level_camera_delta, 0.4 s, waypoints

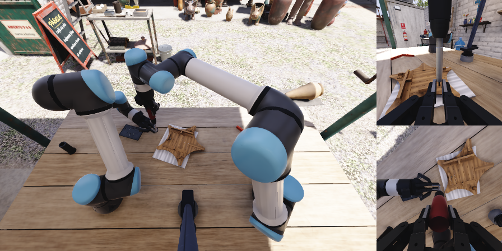R -192 554 498, -2 100 1, 82 3 -57, 34. L -214 753 513, 81 13 -57, -57 -1 -82, 10. Camera 855, 0 81 59, 100 0 0

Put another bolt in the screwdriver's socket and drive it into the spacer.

R515501500498500498466 L460489520499498512499
